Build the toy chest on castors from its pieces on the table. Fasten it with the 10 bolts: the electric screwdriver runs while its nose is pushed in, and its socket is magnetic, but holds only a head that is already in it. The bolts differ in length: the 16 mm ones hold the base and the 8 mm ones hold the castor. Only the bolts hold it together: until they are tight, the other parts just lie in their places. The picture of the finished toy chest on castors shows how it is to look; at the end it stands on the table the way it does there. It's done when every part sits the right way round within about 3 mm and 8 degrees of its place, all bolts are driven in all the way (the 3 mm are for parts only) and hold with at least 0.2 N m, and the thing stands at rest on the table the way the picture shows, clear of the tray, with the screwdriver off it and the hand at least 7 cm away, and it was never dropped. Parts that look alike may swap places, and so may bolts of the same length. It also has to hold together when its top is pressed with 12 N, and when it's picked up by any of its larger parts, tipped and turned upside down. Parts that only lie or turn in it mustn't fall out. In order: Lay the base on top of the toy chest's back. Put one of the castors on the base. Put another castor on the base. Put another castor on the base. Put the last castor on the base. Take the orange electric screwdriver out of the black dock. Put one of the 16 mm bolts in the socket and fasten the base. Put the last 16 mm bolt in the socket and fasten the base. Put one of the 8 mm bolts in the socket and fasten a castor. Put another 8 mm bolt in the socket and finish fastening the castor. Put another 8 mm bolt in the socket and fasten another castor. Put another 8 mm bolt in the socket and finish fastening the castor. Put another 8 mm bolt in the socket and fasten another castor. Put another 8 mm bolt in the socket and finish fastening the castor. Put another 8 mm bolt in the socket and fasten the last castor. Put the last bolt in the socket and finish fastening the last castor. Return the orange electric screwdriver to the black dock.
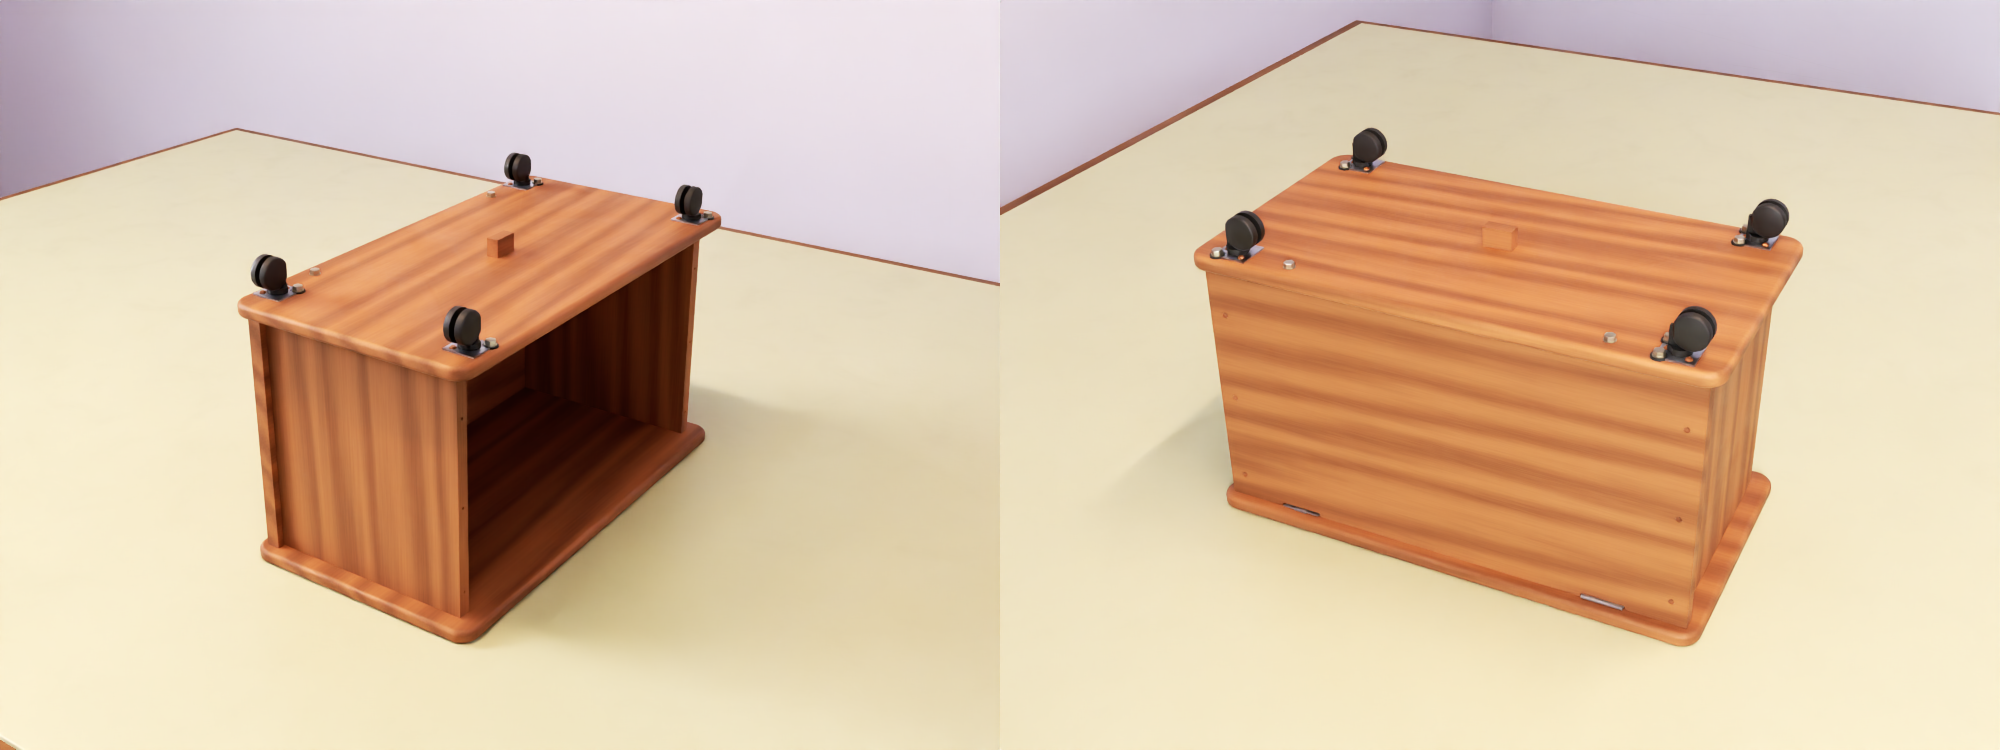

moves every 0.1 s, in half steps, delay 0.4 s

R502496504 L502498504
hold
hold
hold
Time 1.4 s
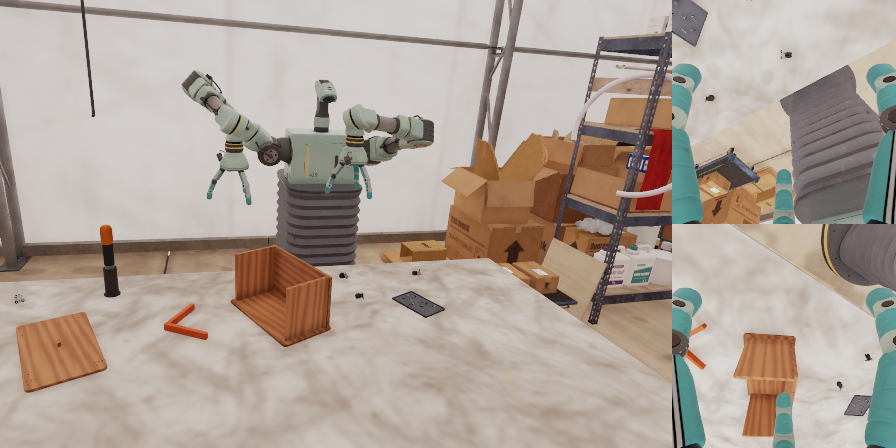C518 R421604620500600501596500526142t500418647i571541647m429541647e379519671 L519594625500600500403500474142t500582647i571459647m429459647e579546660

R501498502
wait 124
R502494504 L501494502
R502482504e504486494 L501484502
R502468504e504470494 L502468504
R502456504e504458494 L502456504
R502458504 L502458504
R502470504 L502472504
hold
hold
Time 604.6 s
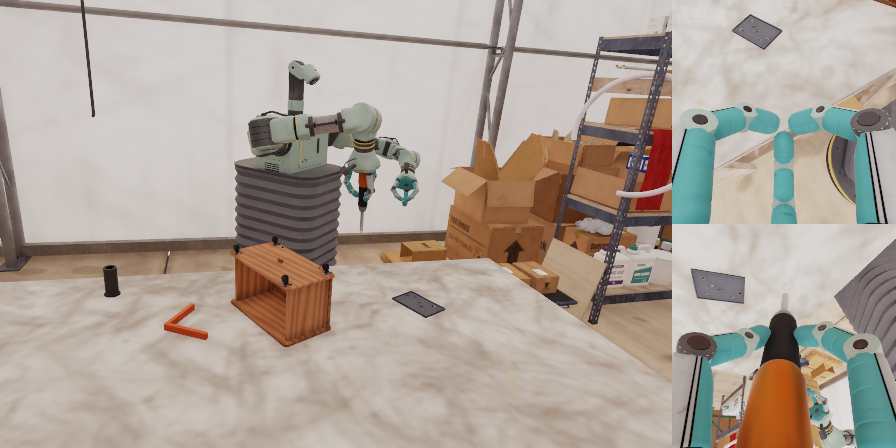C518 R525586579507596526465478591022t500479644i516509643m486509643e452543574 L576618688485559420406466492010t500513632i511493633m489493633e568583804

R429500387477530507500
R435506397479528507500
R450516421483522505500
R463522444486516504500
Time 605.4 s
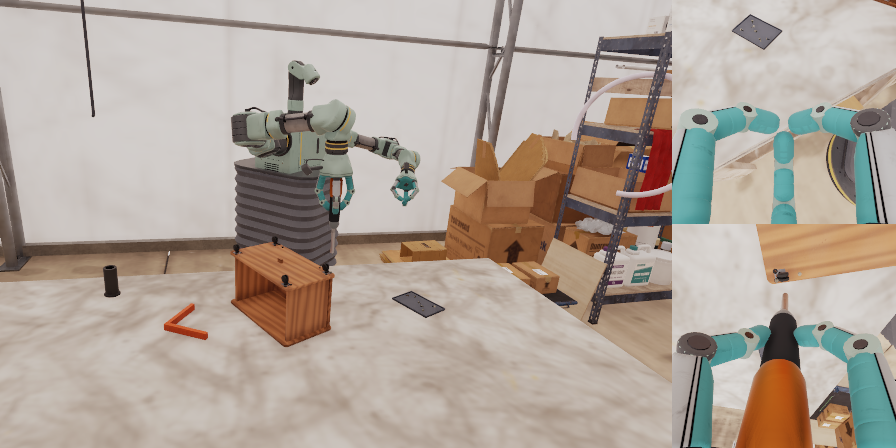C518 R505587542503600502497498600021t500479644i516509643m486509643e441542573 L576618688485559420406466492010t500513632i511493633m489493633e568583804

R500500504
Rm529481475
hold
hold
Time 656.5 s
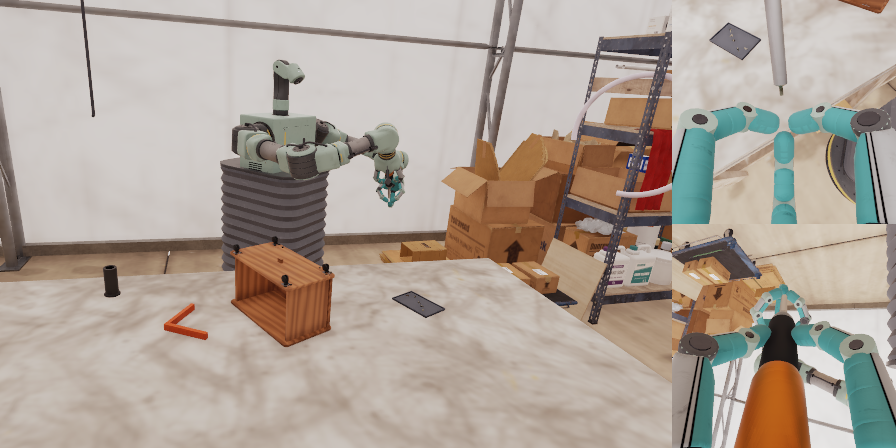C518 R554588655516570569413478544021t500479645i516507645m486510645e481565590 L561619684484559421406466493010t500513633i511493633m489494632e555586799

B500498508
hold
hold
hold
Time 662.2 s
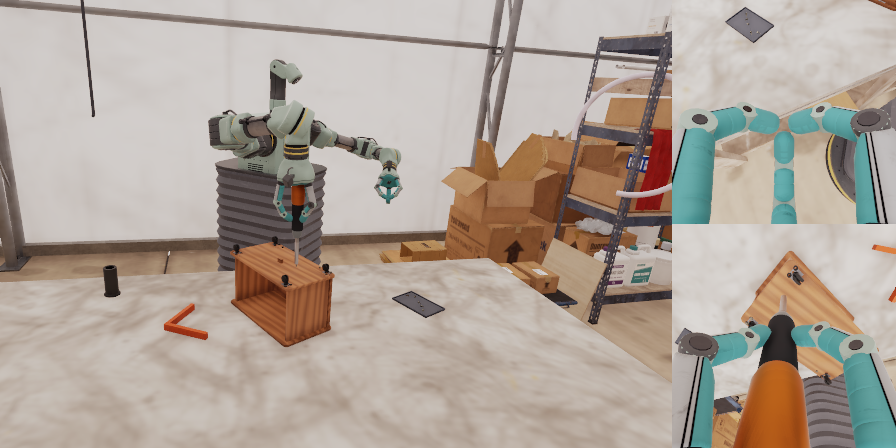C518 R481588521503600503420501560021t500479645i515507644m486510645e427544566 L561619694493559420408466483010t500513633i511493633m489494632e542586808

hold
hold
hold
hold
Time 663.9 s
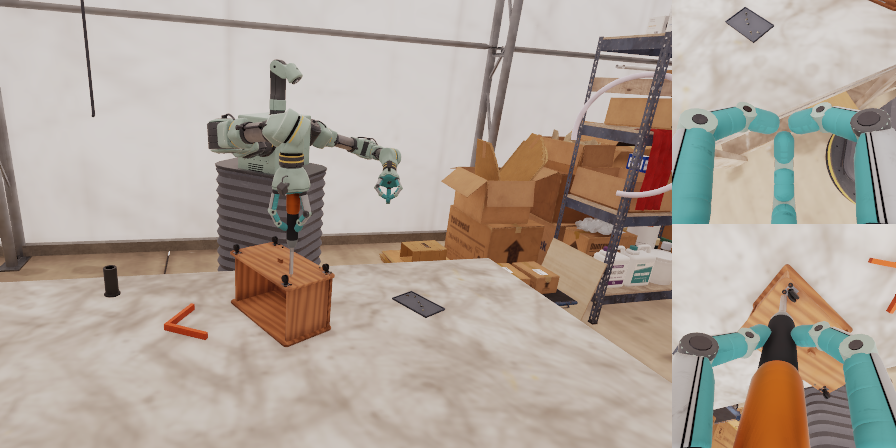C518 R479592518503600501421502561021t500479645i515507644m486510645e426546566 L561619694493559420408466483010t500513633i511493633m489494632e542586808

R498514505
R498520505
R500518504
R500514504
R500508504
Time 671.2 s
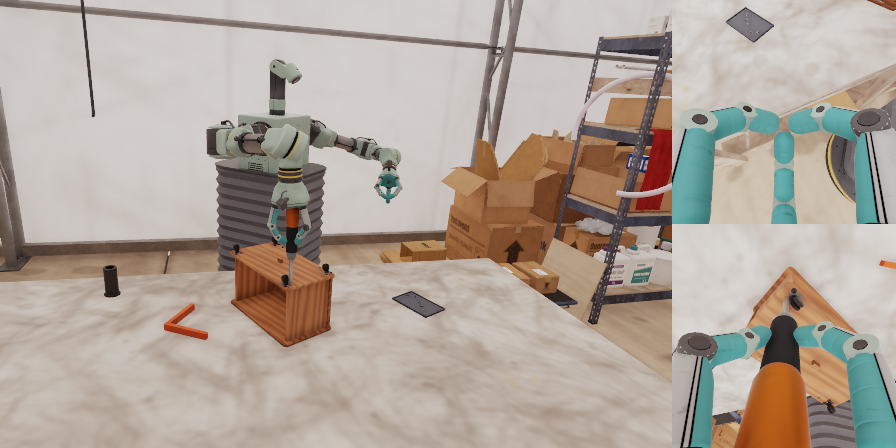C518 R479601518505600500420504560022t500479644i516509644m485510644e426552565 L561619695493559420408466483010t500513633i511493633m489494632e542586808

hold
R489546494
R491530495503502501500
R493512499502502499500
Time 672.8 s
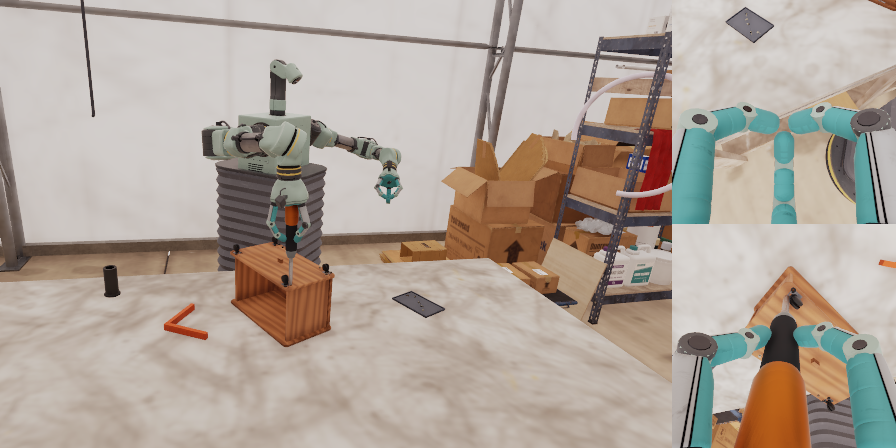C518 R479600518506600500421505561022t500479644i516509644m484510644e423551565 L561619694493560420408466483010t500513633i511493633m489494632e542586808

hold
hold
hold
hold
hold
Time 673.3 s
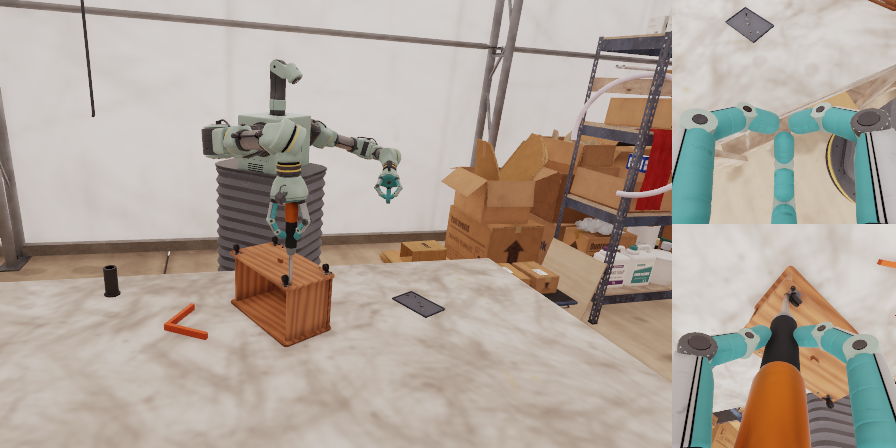C518 R478598518506600500421505561022t500479644i516509644m484510644e423550565 L561619694493559420408466483010t500513633i511493633m489494632e542586808

Rm533481472
hold
hold
hold
hold
hold
hold
R499494503
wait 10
Ri468481473
hold
hold
hold
hold
hold
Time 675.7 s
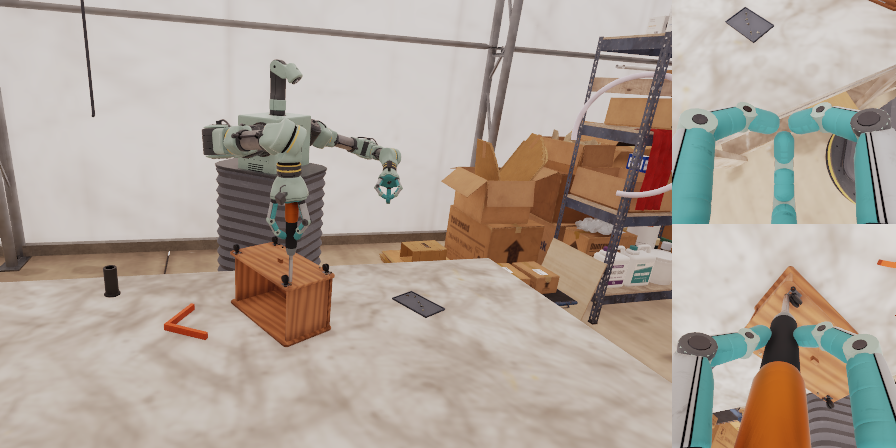C518 R478598518506600500421505561022t500479644i516509644m484510644e423550565 L561619694493559420408466483010t500513633i511493633m489494632e542586808

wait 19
Rm533480472
Ri467482473
hold
hold
hold
hold
hold
hold
hold
hold
hold
hold
hold
hold
hold
hold
hold
hold
hold
hold
Ri468481473
hold
hold
hold
hold
hold
hold
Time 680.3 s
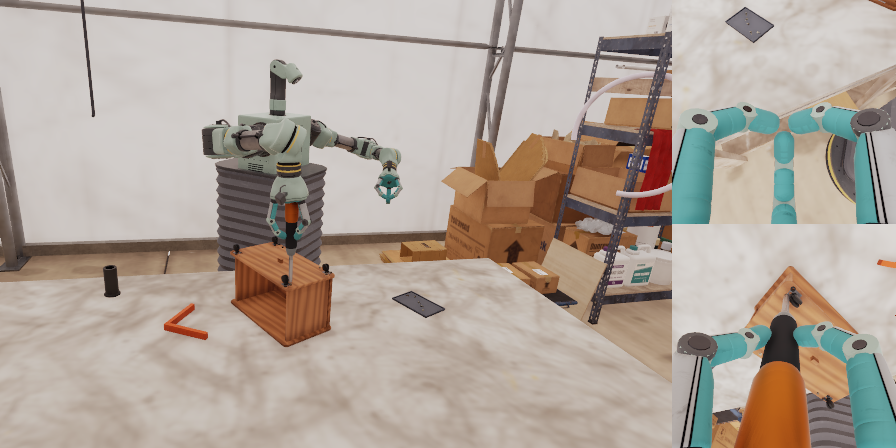C518 R478598518506600500421505561022t500479644i516508644m485510644e423550565 L561619694493559420408466483010t500513633i511493633m489494632e542586808

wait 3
L499496503
R500486504 L499490503
R500476504 L499480503
R502454504 L499470503
R499434503t500526485 L499462503
R500416504 L499460503
R498408505 L497464503
R498416505m533481472 L497474503
R498432505
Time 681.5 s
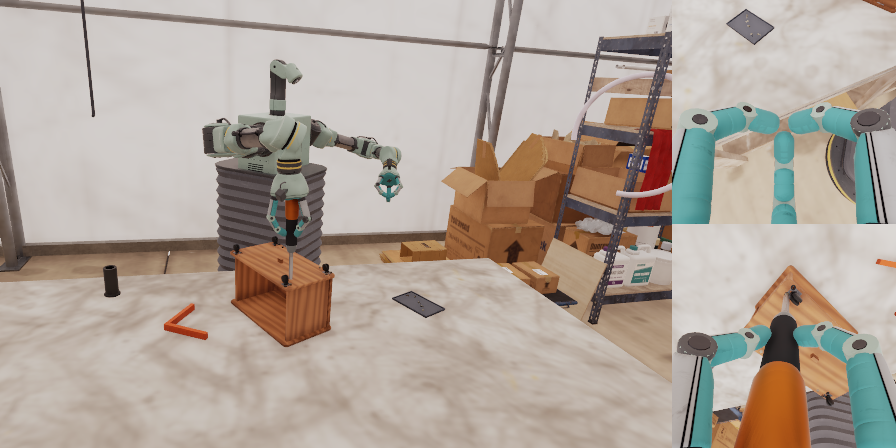C518 R479595518506600500421505561022t500479644i516508644m485510644e423549565 L561616694493559420408466483010t500513633i511493633m489494632e542586808

R497456503
Ri467482473
L499498503
hold
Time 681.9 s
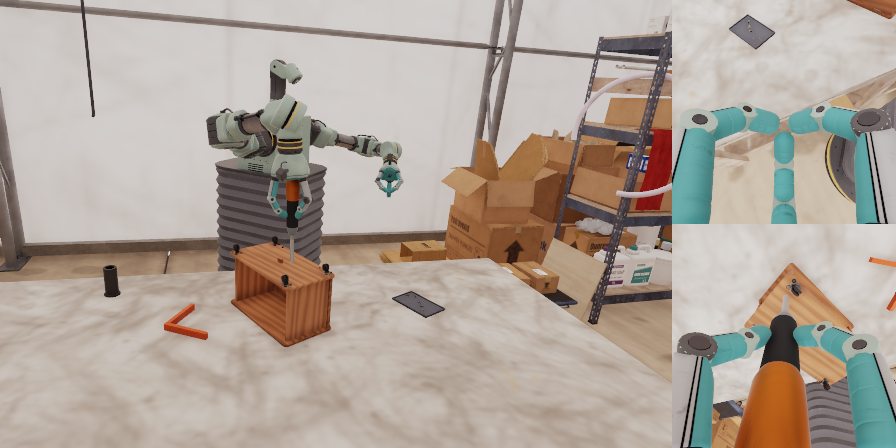C518 R479583518506600500421505561022t500479644i516508644m485510644e426543566 L561612694493560420408466483010t500513633i511493633m489494632e543583808

hold
hold
hold
B500500499
B500500495
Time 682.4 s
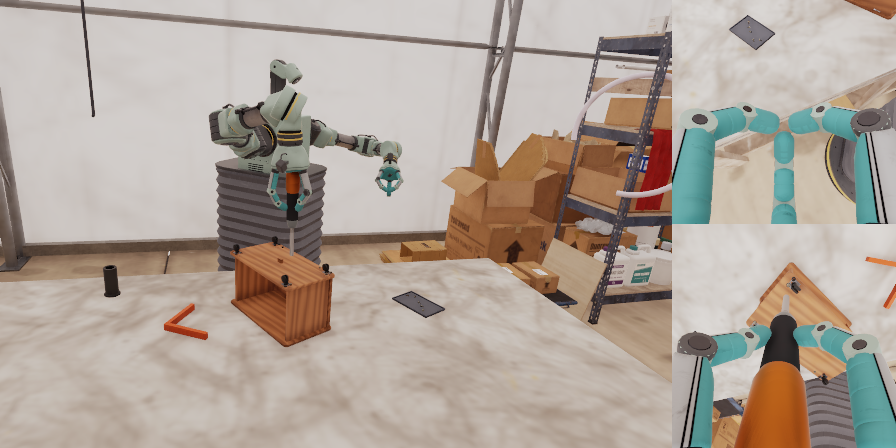C518 R479580518506600500421505561022t500479644i516508644m485510644e428540567 L561611694493559420408466483010t500513633i511493633m489494632e543583808

B500500487
B500499479
B500499470
B500499462
B500499453
B499498446
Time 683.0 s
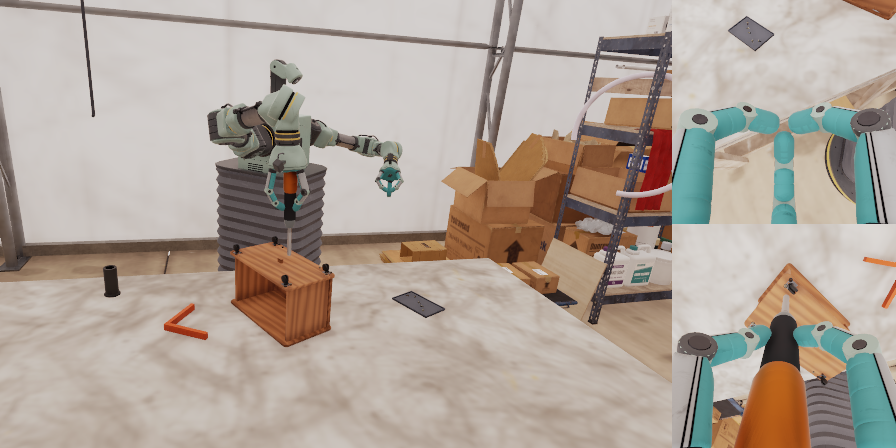C518 R476579518506600500422505562022t500479644i516508644m485510644e426540567 L560611693492559420407466484010t500513633i511493633m489494632e544583807

B499498440
Rm532480472 B499498434
R498494505 B500498428
B500498422
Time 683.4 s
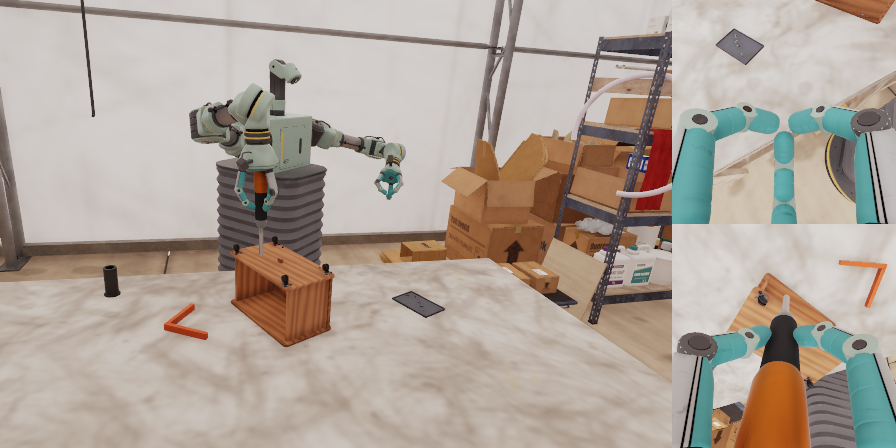C518 R456580515506600499428505569022t500479644i516508644m485510644e411540569 L558611680484559421406466494010t500513633i511493633m489494632e553583795

B500498418
Rm533481472 B499498415
B499498412
B499498410
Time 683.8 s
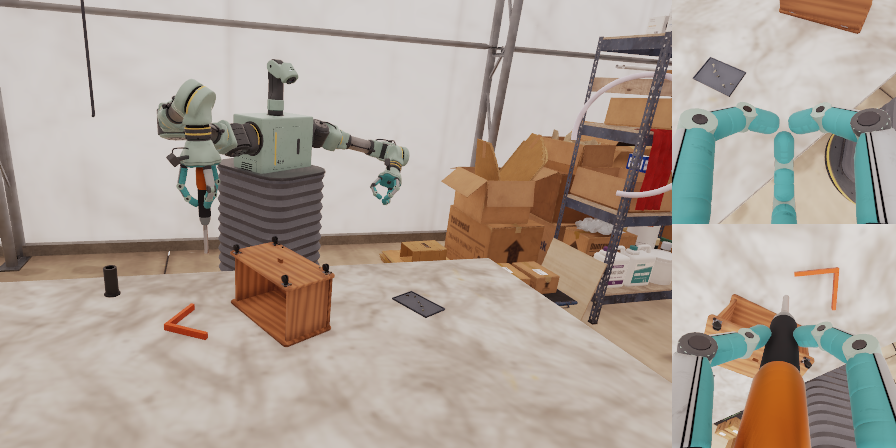C518 R420580514506600498442505581022t500479644i516509644m484509644e386540576 L550611659470559425407466510010t500513633i511493633m489494632e566583773

B499497409
B499497410
B500497410
B500498411
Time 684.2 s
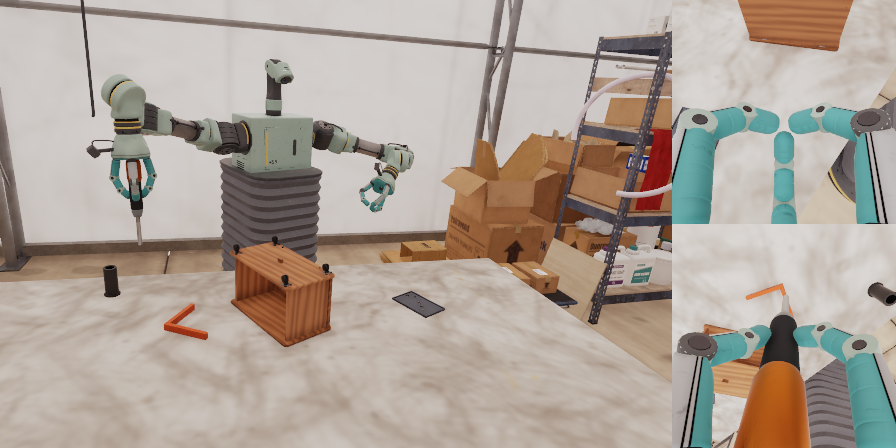C518 R375580523505600497462505592022t500479644i516509644m484509644e356540592 L535611634453560435412466532010t500513633i511493633m489494632e577583741

B499498413
B499498417
B499498421
B500498426
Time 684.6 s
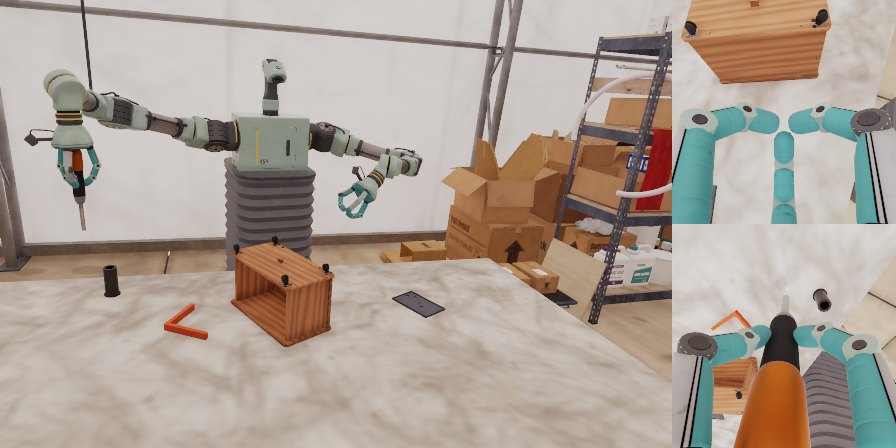C518 R330580545504600496487505599022t500479644i516509644m485509644e328540615 L512611612439560448422466553010t500513633i511493633m489494632e580583705

B500498431
Ri468481473 B500498437
B499498443
B499499450
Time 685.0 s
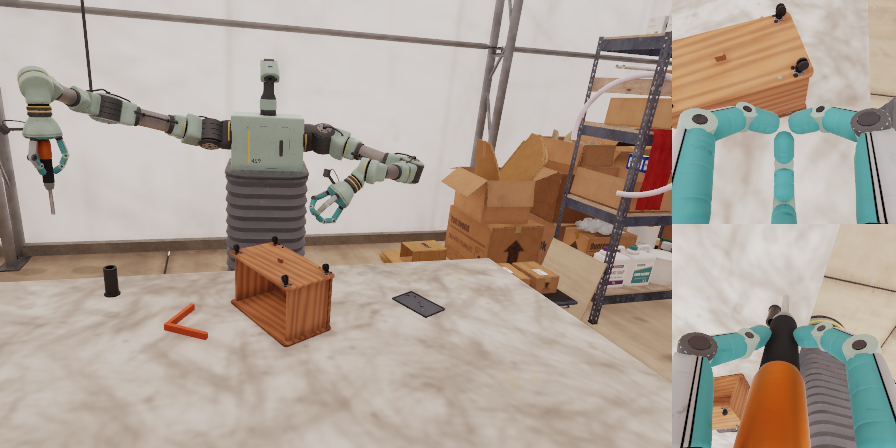C518 R294579574503600495510505599022t500479644i516509644m485509644e309540643 L487611597428560464437466570010t500513633i511493633m489494632e575583672

B500499458
B500499467
B500499475
B500500483
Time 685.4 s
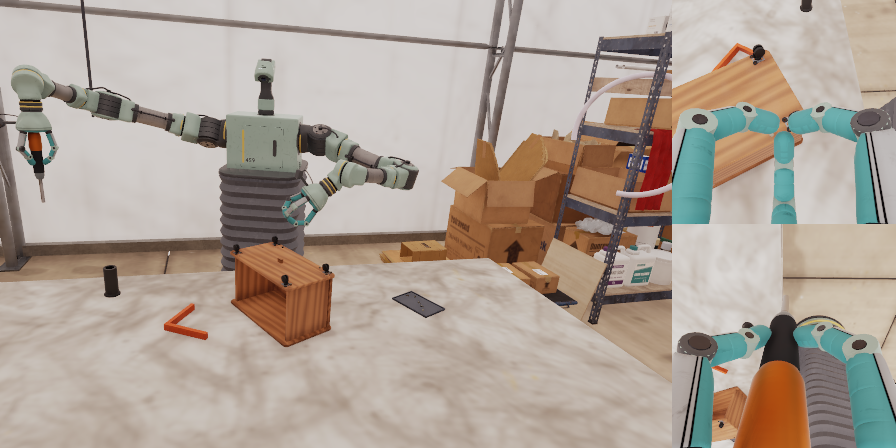C518 R272580602502600494528505596022t500479644i516508644m485509644e299540667 L466611589423560477450466580010t500513633i511493633m489494632e565583648

hold
hold
hold
hold
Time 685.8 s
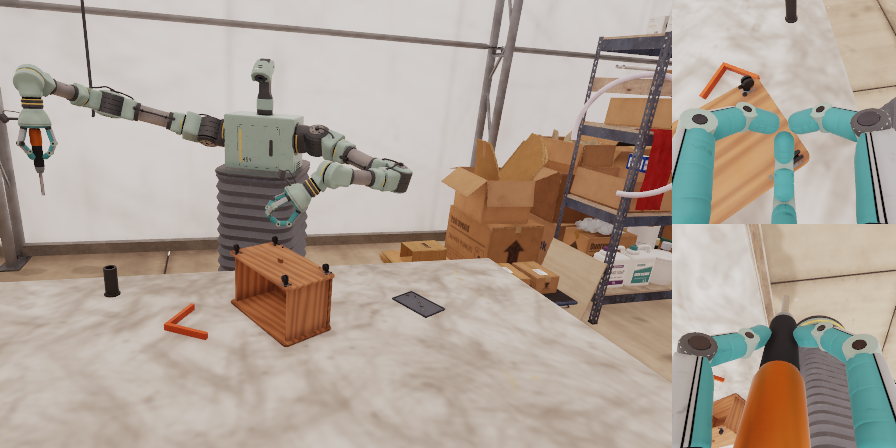C518 R262580619502600494537505593022t500479644i516508644m485509644e295540681 L453611587421560485458466584010t500513633i511493633m489494632e558583635

hold
hold
hold
hold
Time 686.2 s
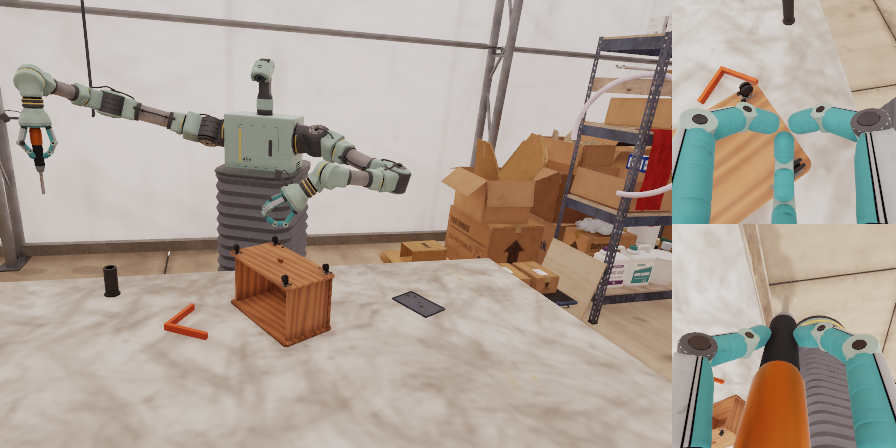C518 R261580621501600494538505592022t500479644i516508644m485509644e295540683 L452611587421559486460466585010t500513633i511493633m489494632e557583634

hold
hold
hold
hold
hold
hold
hold
hold
hold
hold
hold
hold
hold
hold
hold
hold
hold
hold
hold
hold
hold
hold
hold
hold
hold
hold
hold
hold
hold
hold
hold
hold
hold
hold
hold
hold
hold
Ri468481473
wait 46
Ri469480473
hold
hold
Rt500527484i468481473
hold
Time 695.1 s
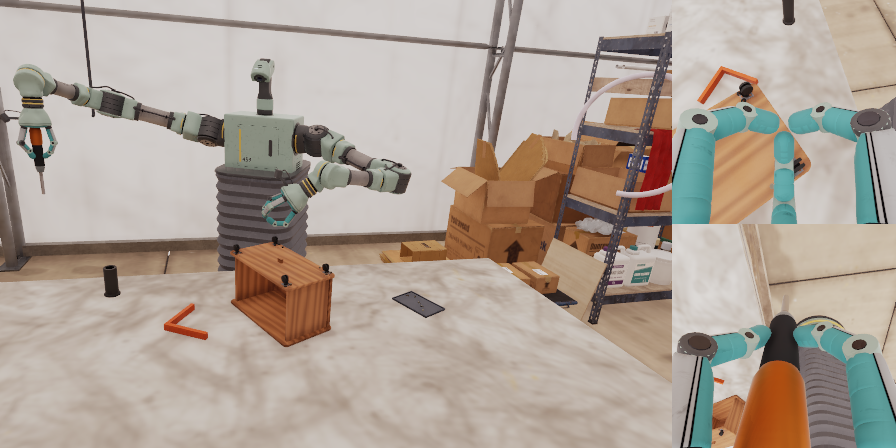C518 R261580621501600494538505592022t500479644i516508644m485509644e295540683 L452611587421559486460466585010t500513633i511493633m489494632e558583634

hold
hold
Rm532480472
hold
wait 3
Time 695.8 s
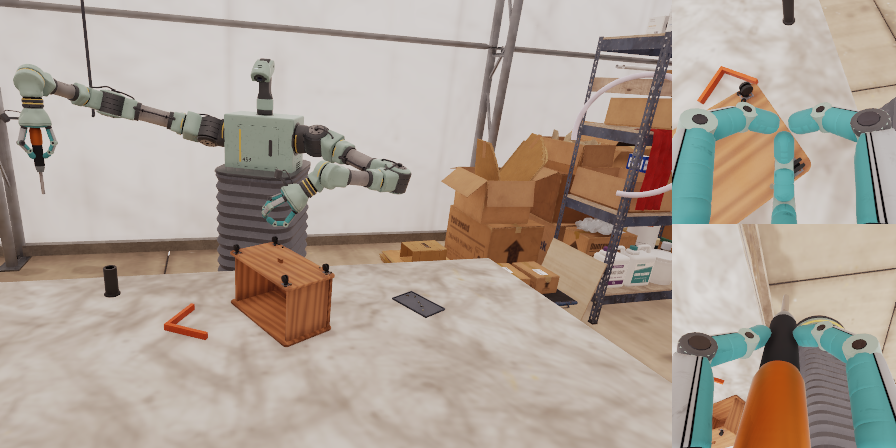C518 R261580621501600494538505592022t500479644i516508644m485509644e295540683 L452611587421559486460466585010t500513633i511493633m489494632e558583634

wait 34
Rm531480473
L505498502502498499500
L513502501506494500500
L524506501516488498500
Ri468481473 L544514501532476498500
L563522500546464496500
L582532500560450492500
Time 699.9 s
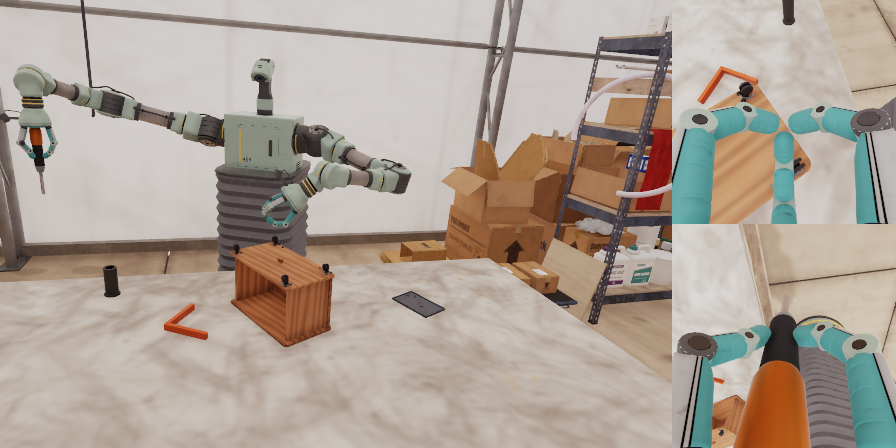C518 R261580621501600494538505592022t500479644i516508644m485509644e295540683 L452611587421560486460466585010t500513633i511493633m489494632e558583634

L600538500570440490500
L608542500576434490500
L616542502576428490500t500499499i499501499m501500499
L616542502573426489500t500499500i499500500m501500500
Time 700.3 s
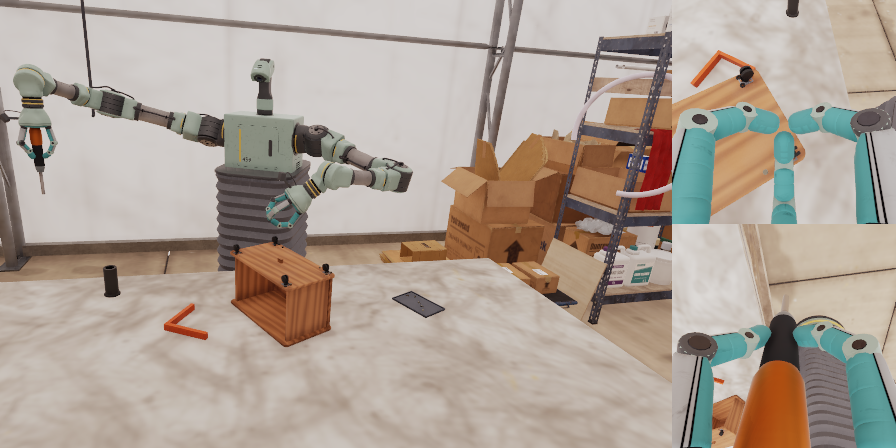C518 R261580621501600494538505592022t500479644i516508644m485509644e295540683 L457613587423562486451456576010t500513633i511493633m489494632e560582636

L616542503573422487500
L616542502570420486500
L615544500568418487500t500499500i499501500m501501500
L614544498564416486500i500501500m500501500
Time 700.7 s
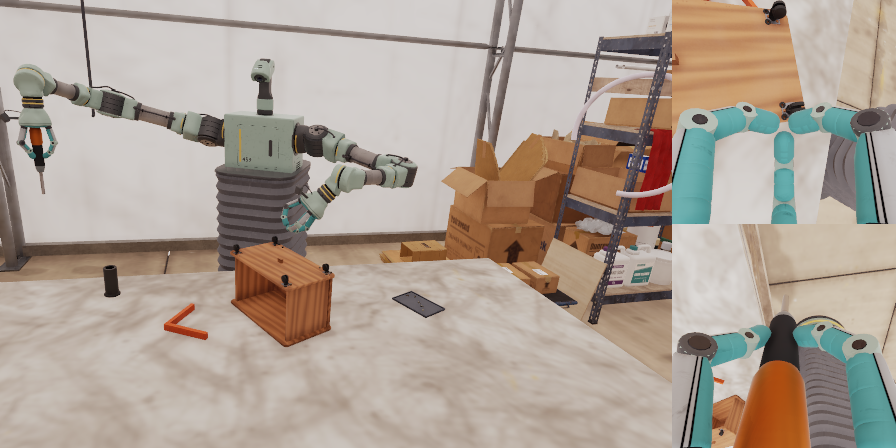C518 R261580621501600494538505592022t500479644i516508644m485509644e295540683 L472620587430570487431438536010t500513633i511493633m489494632e565579642

L614544498562416487500
L614544498559414486500
L614542498557412485500
L612542499554410484500m500499500
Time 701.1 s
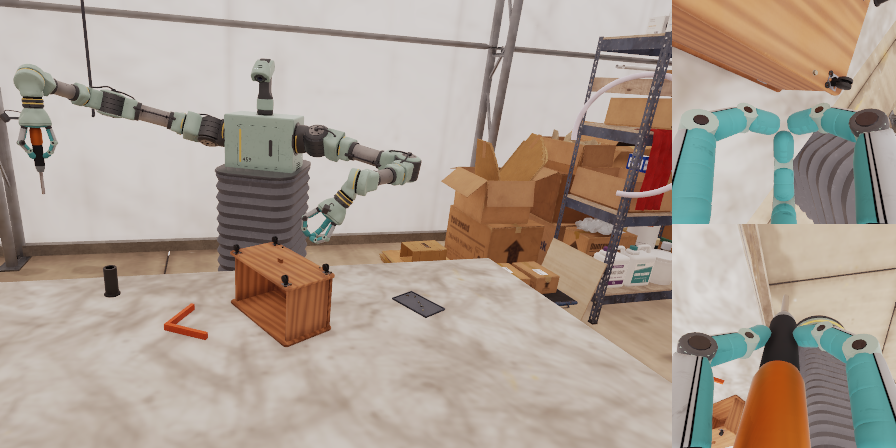C518 R261579621501600494538505592022t500479644i516508644m485509644e295540683 L489626587440579489423439482008t500512633i510494633m490494632e569575649

L613542501551408483500i499500500
L613544501547406483500
L614546502545404483500
L613546501542404482500
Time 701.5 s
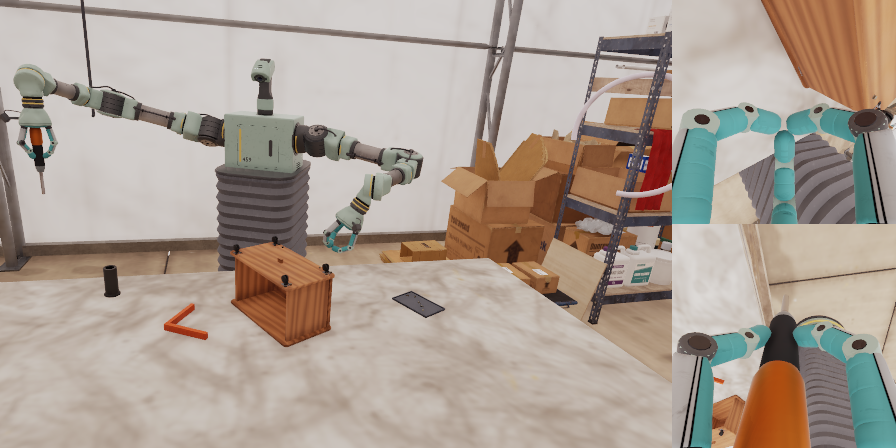C518 R261579621501600494538505592022t500479644i516508644m485509644e295540683 L506634586450586491439457433007t500511632i510494633m490495632e571573653

L613546501540402481500
L614546498535402481500m500501500
L615548500533400480500
L613546501529400481500m501501500
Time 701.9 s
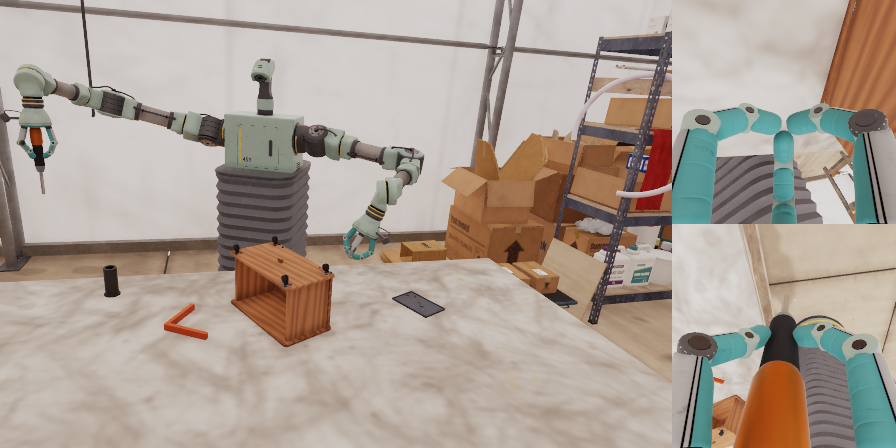C518 R261579621501600494538505592022t500479644i516508644m485509644e295540683 L523641586461592492477483404007t500511633i510494633m490494632e572572655

L612546503526398480500
L611546501524398479500
L610546499521398478500
L610546498517398478500
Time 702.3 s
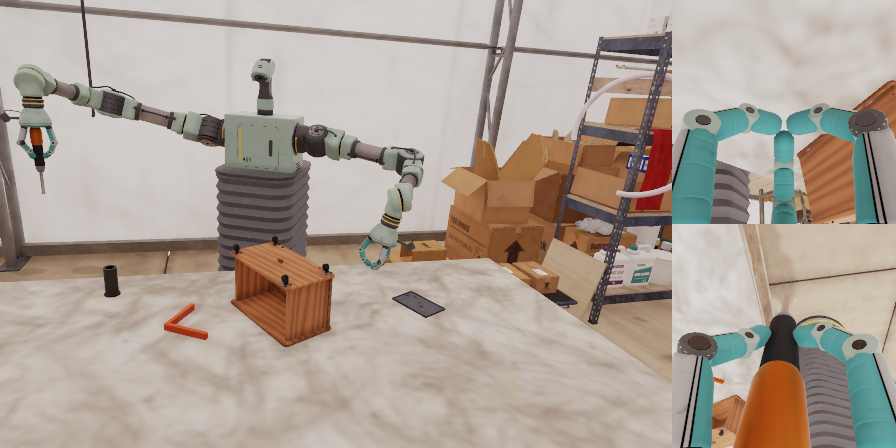C518 R261579621501600494538505592022t500479644i516508644m485509644e295540683 L541648586473596495527502404007t500511633i510494633m490494632e572573656

L606546499515400479500i499501500
L596552501511410480500t500499500e485522474
L581556501508424482500
Rm532481473 L561558501503446486500
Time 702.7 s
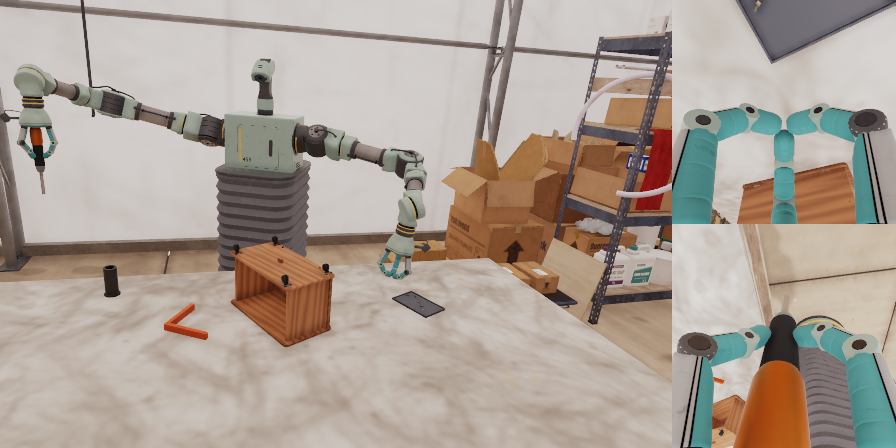C518 R261579621501600494538505592022t500479644i516508644m485509644e295540683 L558656586485599497572509432006t500511633i510494633m491495632e571575655

L541554500501464491500
L524546501500480494500
L514534503
L505520502
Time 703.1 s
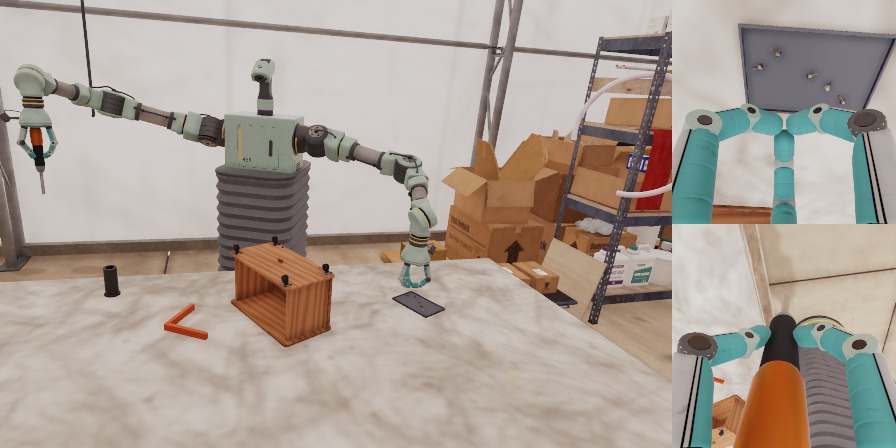C518 R261579621501600494538505592022t500479644i516508644m485509644e295540683 L573664586496600500597504474005t500511633i509495633m491495632e569578652

hold
L501502502
hold
hold
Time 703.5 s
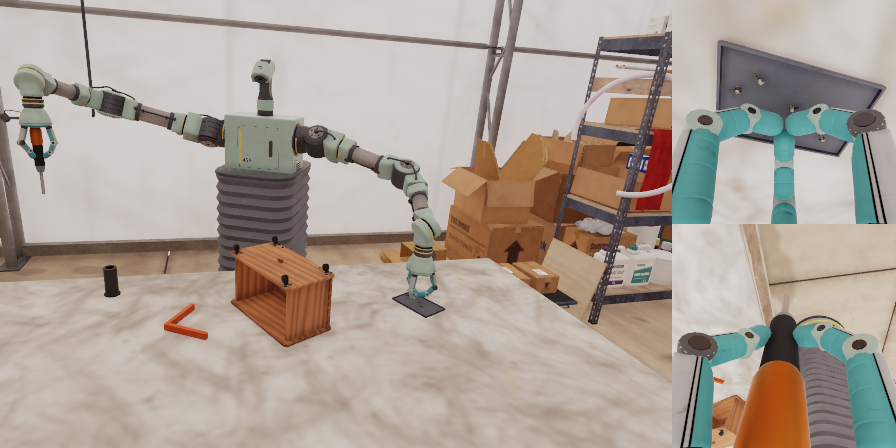C518 R261579621501600494538505592022t500479644i516508644m485509644e295540683 L578671585500600500599500490005t500510632i509495633m491495632e567582649

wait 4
L501498502500496500500
L501498502500490500500
L503500501498478501500
L503500501497466499500
L504502500496456500500
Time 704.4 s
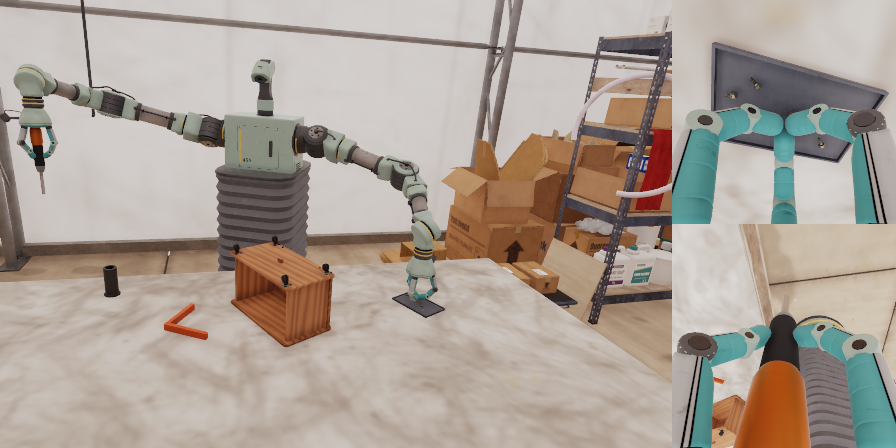C518 R261579621501600494538505592022t500479644i516508644m485509644e295540683 L579673585501600500600499490005t500510632i509495633m491495632e567583649

L504500500495450498500
L506500498495448498500
L506500498495448498500
L506500498496448500500
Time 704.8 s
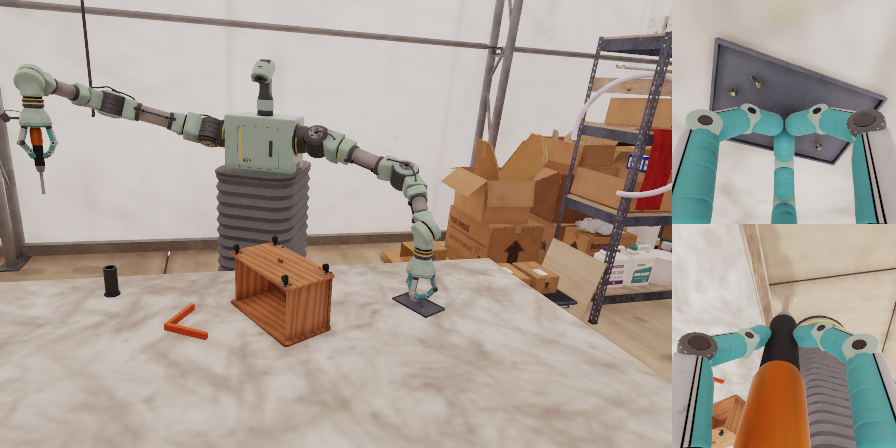C518 R261579621501600494538505592022t500479644i516508644m485509644e295540683 L579673585501600500600499499005t500510632i509495633m491495632e567583649

L504502498496448500500
L504502498496448500500
L506500498496446500500
L506500498496446500500
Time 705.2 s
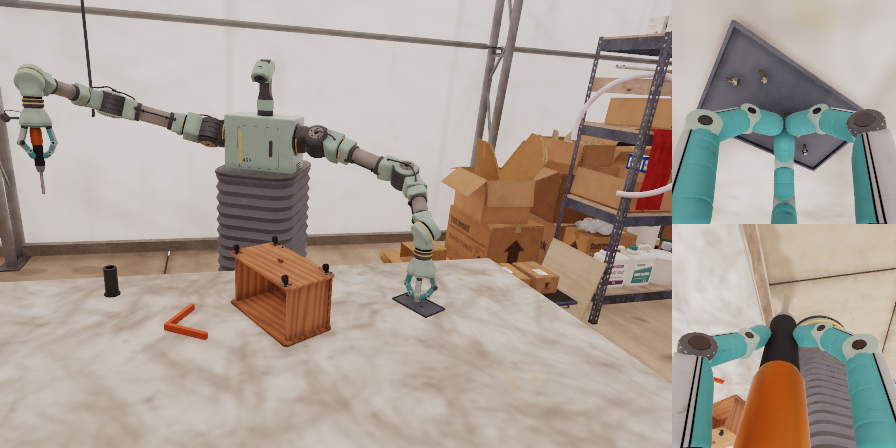C518 R261579621501600494538505592022t500479644i516508644m485509644e295540683 L580673585502600498597499525005t500510632i509495633m491495632e567583649

L506500500494446500500
L504502500494448500500
L504502500494448500500
L504500498494448500500
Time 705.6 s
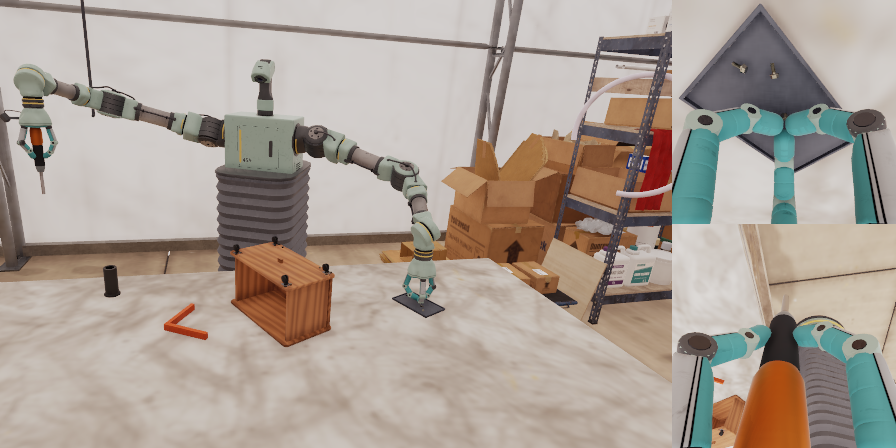C518 R261579621501600494538505592022t500479644i516508644m485509644e295540683 L580674584503600496587499550005t500510632i509495633m491495632e567584650

L506500498494448500500
L504502498494452502500
L504508500496462502500
Rm532480473 L503512501496474502500
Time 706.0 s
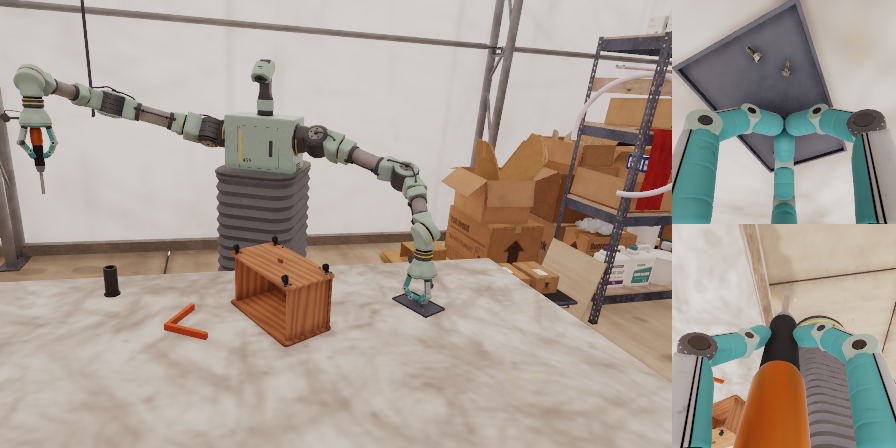C518 R261579621501600494538505592022t500479644i516508644m485509644e295540683 L581674584504600494570501572005t500510632i509495633m491495632e568584650

L501512502
L501508502
hold
hold
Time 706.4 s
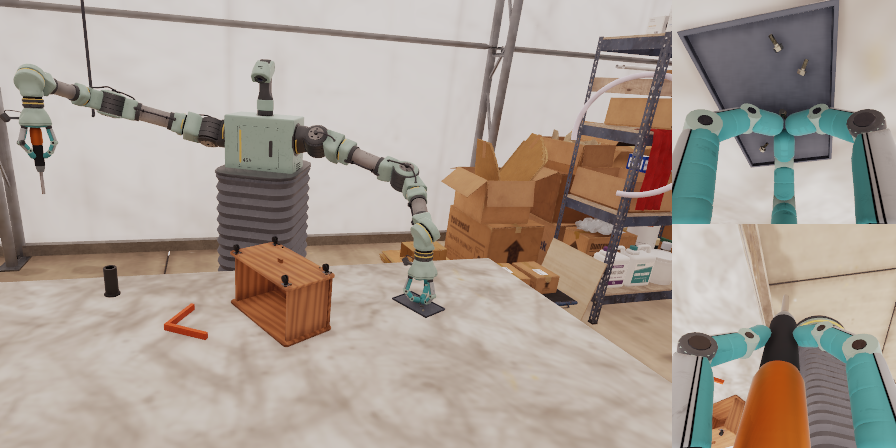C518 R261579621501600494538505592022t500479644i516508644m485509644e295540683 L582675583505600493549504587005t500510632i509495633m491495632e568585650

hold
hold
hold
hold
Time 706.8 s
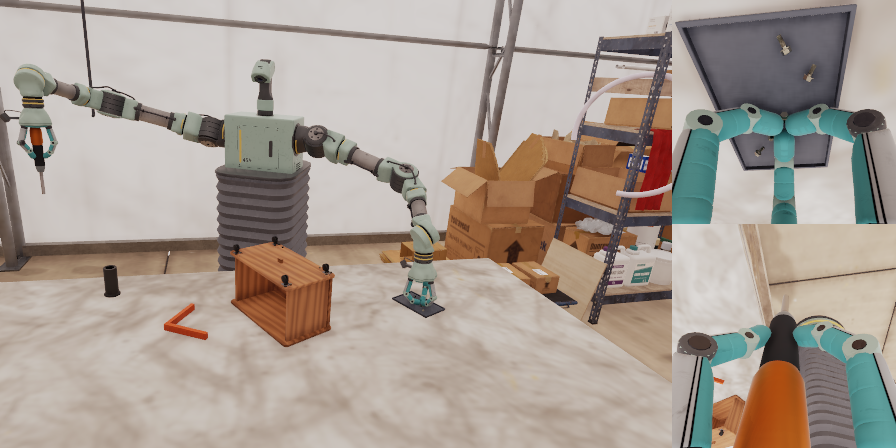C518 R261579621501600494538505592022t500479644i516508644m485509644e295540683 L582677583505600492544505590005t500510633i509495633m491495632e567586650

hold
Li500499500
L501500502
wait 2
Li501500500
hold
Lt500499500i500501500m501500500
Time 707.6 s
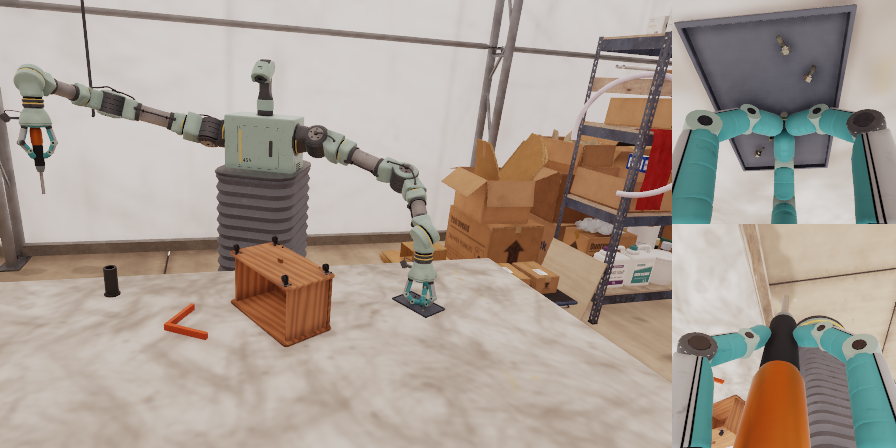C518 R261579621501600494538505592022t500479644i516508644m485509644e295540683 L582677583505600492544505590005t500510632i508495632m491495632e567586650

Lt500497500i498502500m503501500
L501500502t500495500i496502500m504502500
Rm532480472 L501500502m504503500
Lt500501500i499500500m501501500
Lt500499498i497502497m503502497
Lt500498497i496503496m504503496
L501500502t500496498i495503497m505503496
